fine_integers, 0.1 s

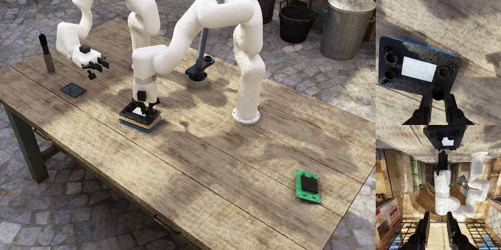R 418 -210 989, 0 100 -1, -100 0 -1, 30. L 398 31 856, 0 0 -100, -46 89 0, 21. Camera 1283 988 1878, -59 -48 -65, -63 77 0
41799,-20995,98929,-12182,12084,12035,3032,39752,3135,85588,-7474,30512,-19,2097

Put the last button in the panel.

41814,-20972,98953,-12182,12081,12036,3032,39752,3135,85288,-7472,30513,-19,1042
